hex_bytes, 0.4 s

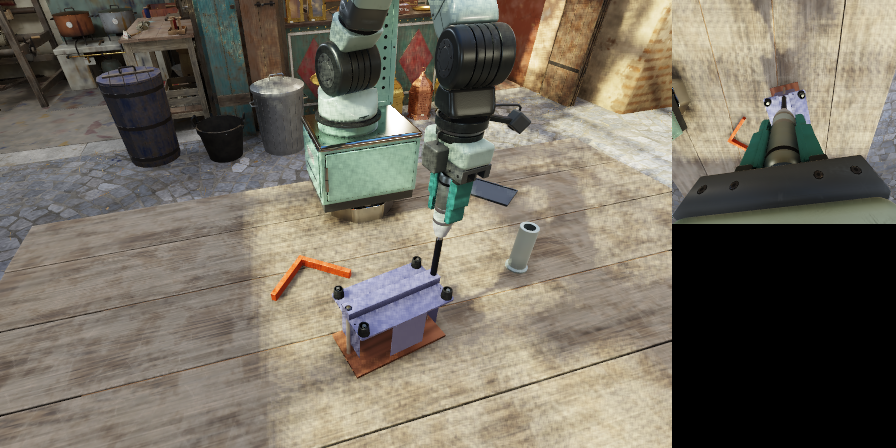R 163 344 493, -1 100 0, 40 1 -92, 33. Camera 618, -2 60 80, 100 3 0

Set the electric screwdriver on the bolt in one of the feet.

800800800800800800C1A
